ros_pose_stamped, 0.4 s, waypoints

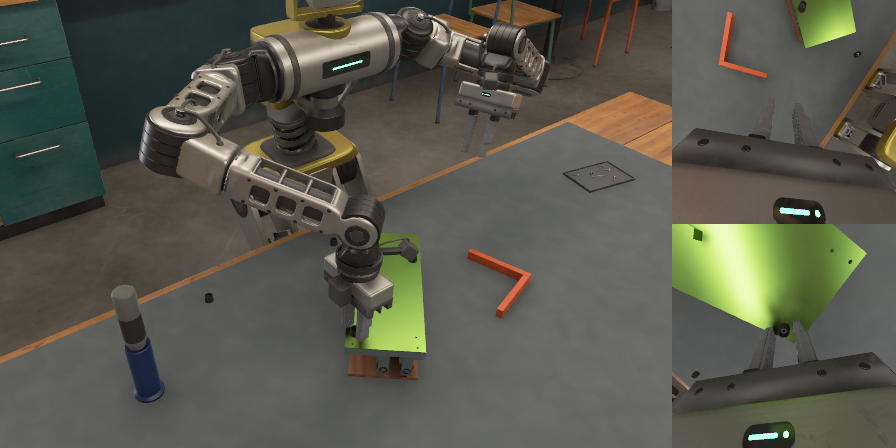R 477 -266 88, -2 0 -100, 100 0 -2, 26. L 335 147 214, 12 -36 -92, -95 -31 0, 26. Base. Camera 998 -710 785, -64 50 -59, 61 79 1
right_pose: {position: {x: 0.4766, y: -0.2662, z: 0.0880}, orientation: {x: -0.708, y: -0.706, z: 0.009, w: 0.006}}
right_gripper: {position: 0.0264}
left_pose: {position: {x: 0.3353, y: 0.1470, z: 0.2136}, orientation: {x: 0.793, y: -0.578, z: 0.158, w: 0.113}}
left_gripper: {position: 0.0256}
base: {forward: 0.0000, left: 0.0000, turn_left: 0.000}

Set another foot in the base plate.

right_pose: {position: {x: 0.4768, y: -0.2664, z: 0.0920}, orientation: {x: -0.705, y: -0.709, z: 0.006, w: 0.006}}
left_pose: {position: {x: 0.3361, y: 0.1464, z: 0.2137}, orientation: {x: 0.790, y: -0.582, z: 0.156, w: 0.115}}
base: {forward: 0.0001, left: 0.0000, turn_left: -0.001}
